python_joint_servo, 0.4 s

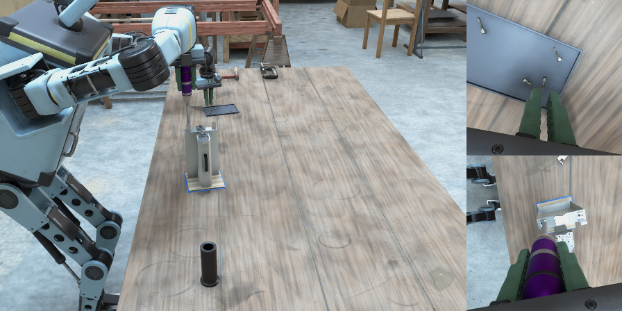R joints 134 21 -87 101 -71 96 -19, 438 -43 329, 0 0 -100, 99 17 0, 32. L joints 73 66 -56 81 -105 82 -60, 492 519 39, 1 0 -100, -94 -34 -1, 9. Torso joints 418. Base. Camera 533 -1383 831, 3 87 -49, 100 -4 -1
right.servo_j([2.337, 0.358, -1.512, 1.757, -1.245, 1.677, -0.323])
right.gripper.move(0.032)
left.servo_j([1.281, 1.158, -0.982, 1.411, -1.825, 1.427, -1.042])
left.gripper.move(0.009)
torso.move(0.418)
base.move(0.000, 0.000, 0.000)

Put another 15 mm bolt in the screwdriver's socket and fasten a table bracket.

right.servo_j([2.331, 0.359, -1.517, 1.760, -1.250, 1.672, -0.323])
right.gripper.move(0.000)
left.servo_j([1.282, 1.157, -0.982, 1.409, -1.825, 1.428, -1.043])
